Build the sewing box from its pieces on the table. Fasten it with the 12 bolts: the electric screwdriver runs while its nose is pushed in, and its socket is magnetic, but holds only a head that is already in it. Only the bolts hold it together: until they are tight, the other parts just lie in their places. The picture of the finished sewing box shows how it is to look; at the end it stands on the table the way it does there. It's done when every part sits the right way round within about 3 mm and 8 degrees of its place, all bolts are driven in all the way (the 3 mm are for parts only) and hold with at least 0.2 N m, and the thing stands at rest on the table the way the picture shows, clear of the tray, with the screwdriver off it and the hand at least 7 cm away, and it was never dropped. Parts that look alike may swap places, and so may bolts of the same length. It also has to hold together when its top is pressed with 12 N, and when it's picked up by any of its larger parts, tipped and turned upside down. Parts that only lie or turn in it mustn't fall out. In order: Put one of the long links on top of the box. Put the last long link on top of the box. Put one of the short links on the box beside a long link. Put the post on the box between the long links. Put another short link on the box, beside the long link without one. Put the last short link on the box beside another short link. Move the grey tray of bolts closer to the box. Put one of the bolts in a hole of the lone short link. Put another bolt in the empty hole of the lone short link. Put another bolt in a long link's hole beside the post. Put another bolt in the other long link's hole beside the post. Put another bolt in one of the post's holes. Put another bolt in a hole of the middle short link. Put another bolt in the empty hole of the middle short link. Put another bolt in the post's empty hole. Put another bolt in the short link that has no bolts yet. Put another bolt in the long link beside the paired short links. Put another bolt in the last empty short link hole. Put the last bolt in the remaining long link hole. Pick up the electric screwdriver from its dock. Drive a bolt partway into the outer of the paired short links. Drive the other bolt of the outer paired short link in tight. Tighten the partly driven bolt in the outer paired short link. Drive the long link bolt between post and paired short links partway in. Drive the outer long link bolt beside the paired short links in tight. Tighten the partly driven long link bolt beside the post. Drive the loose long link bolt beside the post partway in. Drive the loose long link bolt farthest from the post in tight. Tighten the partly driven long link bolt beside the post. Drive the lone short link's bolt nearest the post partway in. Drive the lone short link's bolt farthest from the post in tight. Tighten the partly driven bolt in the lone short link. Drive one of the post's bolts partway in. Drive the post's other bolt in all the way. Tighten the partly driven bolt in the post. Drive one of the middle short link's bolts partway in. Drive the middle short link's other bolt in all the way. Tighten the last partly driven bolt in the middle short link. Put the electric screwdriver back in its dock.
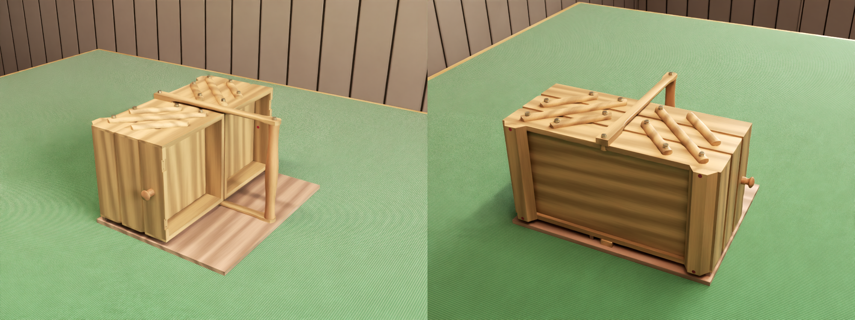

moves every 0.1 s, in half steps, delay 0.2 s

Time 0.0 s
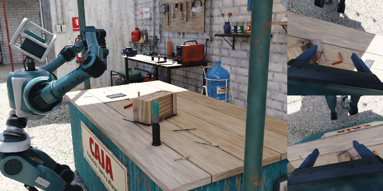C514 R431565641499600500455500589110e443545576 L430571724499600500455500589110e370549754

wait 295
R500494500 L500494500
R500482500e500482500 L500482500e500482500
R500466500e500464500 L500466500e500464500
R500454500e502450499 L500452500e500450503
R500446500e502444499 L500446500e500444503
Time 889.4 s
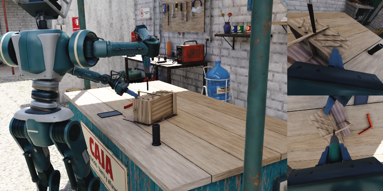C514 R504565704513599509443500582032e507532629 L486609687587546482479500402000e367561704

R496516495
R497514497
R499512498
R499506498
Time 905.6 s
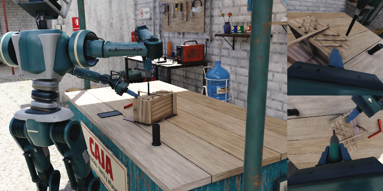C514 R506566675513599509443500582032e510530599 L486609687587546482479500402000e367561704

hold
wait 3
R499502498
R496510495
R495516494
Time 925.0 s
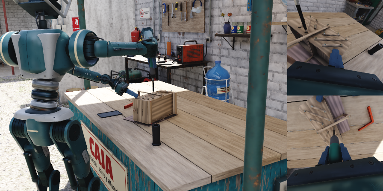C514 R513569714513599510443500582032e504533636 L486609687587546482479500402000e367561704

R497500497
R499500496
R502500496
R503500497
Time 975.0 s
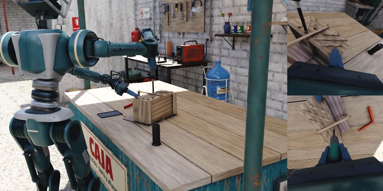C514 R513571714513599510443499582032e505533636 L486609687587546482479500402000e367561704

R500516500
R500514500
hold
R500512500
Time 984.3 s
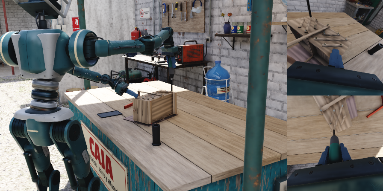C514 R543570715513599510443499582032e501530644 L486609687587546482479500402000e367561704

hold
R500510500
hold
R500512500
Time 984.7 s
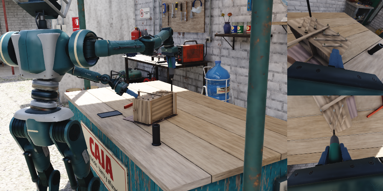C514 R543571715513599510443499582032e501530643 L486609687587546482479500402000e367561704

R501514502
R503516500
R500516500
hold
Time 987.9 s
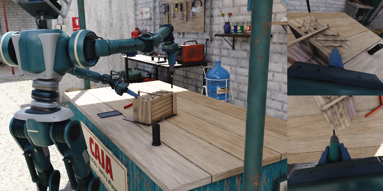C514 R543565715513599510443499582032e500527645 L486609687587546482479500402000e367561704

hold
hold
hold
hold
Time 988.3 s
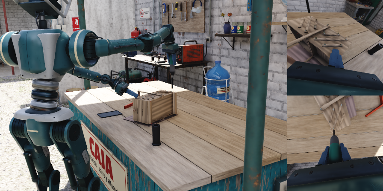C514 R544566716513599510443499582032e500527646 L486609687587546482479500402000e367561704

hold
hold
hold
hold
hold
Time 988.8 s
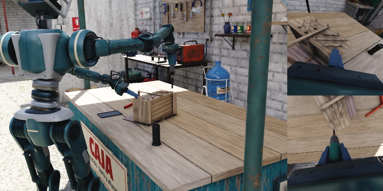C514 R544566716513599510443499582032e500527646 L486609687587546482479500402000e367561704

hold
hold
hold
hold
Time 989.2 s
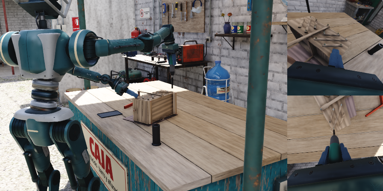C514 R544566716513599510443499582032e500527646 L486609687587546482479500402000e367561704

hold
hold
hold
hold
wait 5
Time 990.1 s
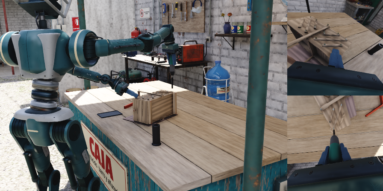C514 R544566716513599510443499582032e500527646 L486609687587546482479500402000e367561704

hold
hold
hold
hold
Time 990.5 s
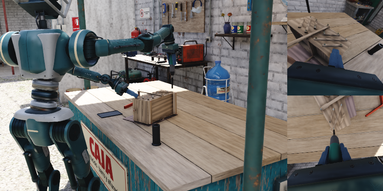C514 R544566716513599510443499582032e500527646 L486609687587546482479500402000e367561704

hold
hold
hold
hold
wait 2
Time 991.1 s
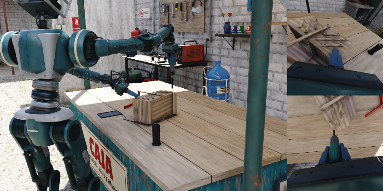C514 R544566716513599510443499582032e500527646 L486609687587546482479500402000e367561704

hold
hold
hold
hold
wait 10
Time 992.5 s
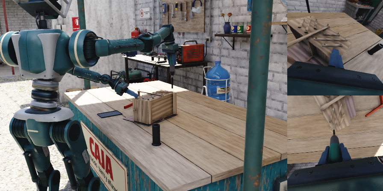C514 R544566716513599510443499582032e500527646 L486609687587546482479500402000e367561704

hold
hold
hold
hold
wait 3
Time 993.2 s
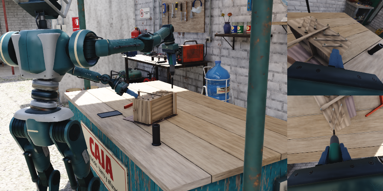C514 R544566716513599510443499582032e500527646 L486609687587546482479500402000e367561704

hold
hold
hold
hold
hold
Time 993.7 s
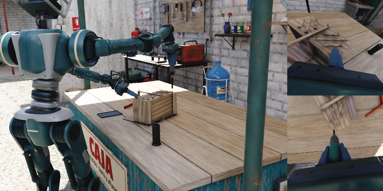C514 R544566716513599510443499582032e500527646 L486609687587546482479500402000e367561704

hold
hold
hold
hold
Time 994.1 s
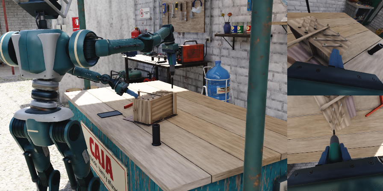C514 R544566716513599510443499582032e500527646 L486609687587546482479500402000e367561704

hold
hold
hold
hold
hold
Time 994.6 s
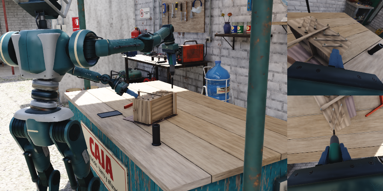C514 R544566716513599510443499582032e500527646 L486609687587546482479500402000e367561704

R500500500
R499508498
R496516495
R495516494
R495512497
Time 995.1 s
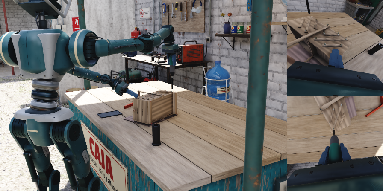C514 R543568716513599510443499582032e500528645 L486609687587546482479500402000e367561704

R497508500
R500506500
R500504500
hold
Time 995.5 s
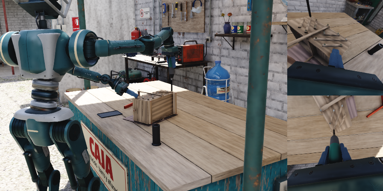C514 R543570715513599510443499582032e501530644 L486609687587546482479500402000e367561704

R498498501
R497498503
R500498503
R503498503
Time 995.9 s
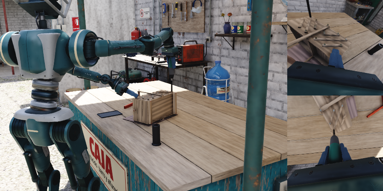C514 R543571715513599509443500582032e501530644 L486609687587546482479500402000e367561704

R504498499
R503498497
R502498496
R499498496
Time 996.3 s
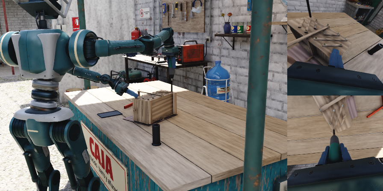C514 R543571715512599510443499582032e501530644 L486609687587546482479500402000e367561704

R497498497
R496498498
hold
R496498501
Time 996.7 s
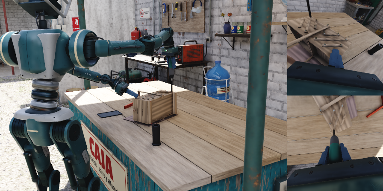C514 R543571715513599510443499582032e502530643 L486609687587546482479500402000e367561704

R498498504
hold
R500500500
R500502497
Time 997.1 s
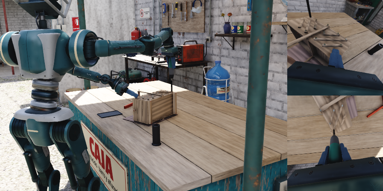C514 R543571715513599509443500582032e501530644 L486609687587546482479500402000e367561704

R502504496
R500506497
R500508500
R500508500
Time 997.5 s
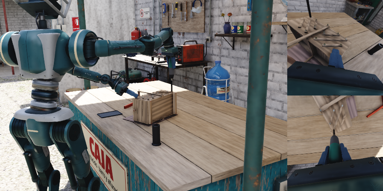C514 R543571715513599510443499582032e502530643 L486609687587546482479500402000e367561704

R500510500
R500512500
R500514500
R500514500
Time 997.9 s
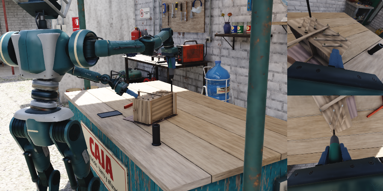C514 R543571715513599510443499582032e502530643 L486609687587546482479500402000e367561704

hold
hold
hold
hold
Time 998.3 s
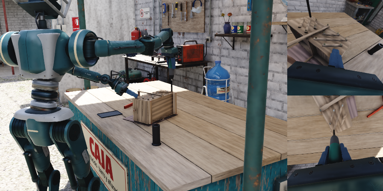C514 R543572715513599510443499582032e502530643 L486609687587546482479500402000e367561704

hold
hold
hold
hold
R500512500
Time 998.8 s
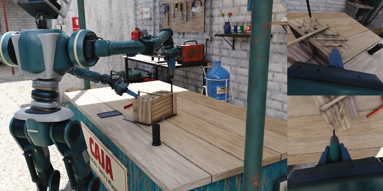C514 R543572715513599510443499582032e502530643 L486609687587546482479500402000e367561704

R502514499
hold
hold
hold
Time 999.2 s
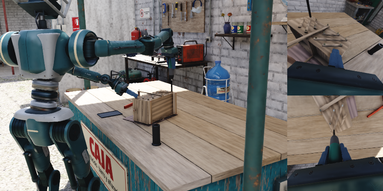C514 R543572715513599510443499582032e502531643 L486609687587546482479500402000e367561704

hold
hold
hold
hold
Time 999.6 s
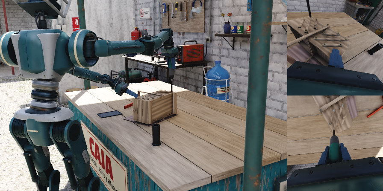C514 R543572715513599510443499582032e502531643 L486609687587546482479500402000e367561704

hold
hold
hold
hold
hold
R500514500
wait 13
R500510500
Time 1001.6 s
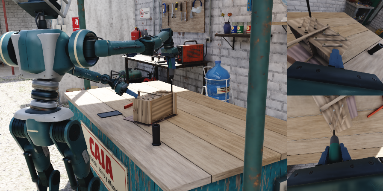C514 R543572715513599510443499582032e502531643 L486609687587546482479500402000e367561704

R500502500
R502498499
hold
R500506500
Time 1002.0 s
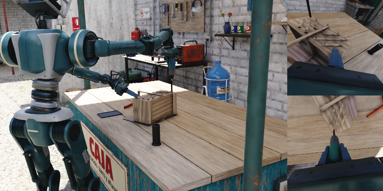C514 R543571715513599510443499582032e502530643 L486609687587546482479500402000e367561704

R500512500
R501516502
R503518500
R502518499
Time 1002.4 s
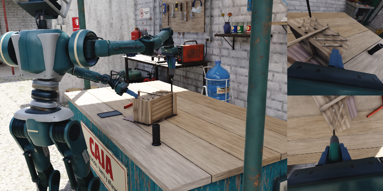C514 R543571715513599510443499582032e501530643 L486609687587546482479500402000e367561704

R502516499
hold
hold
hold
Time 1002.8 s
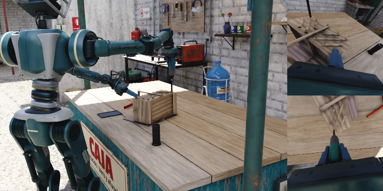C514 R543572715513599510443499582032e502530643 L486609687587546482479500402000e367561704

hold
hold
hold
hold
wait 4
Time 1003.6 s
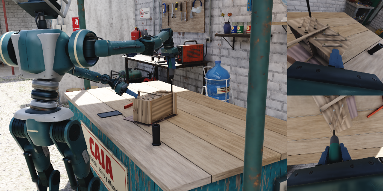C514 R543572715513599510443499582032e501530643 L486609687587546482479500402000e367561704

hold
R502500499
R502470499
R499456498
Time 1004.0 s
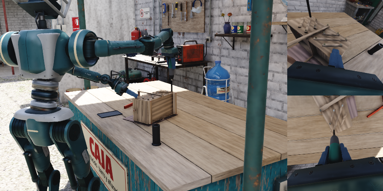C514 R543572715513599510443499582032e501530643 L486609687587546482479500402000e367561704

R490456495
R472474490
R448490479
R427500474
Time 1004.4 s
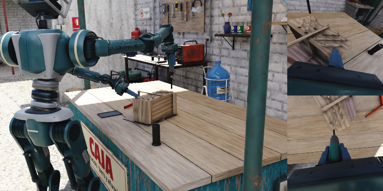C514 R541565715513599510443499582032e502527642 L486609687587546482479500402000e367561704

R418502470
R429502474
R452502481
R474502491
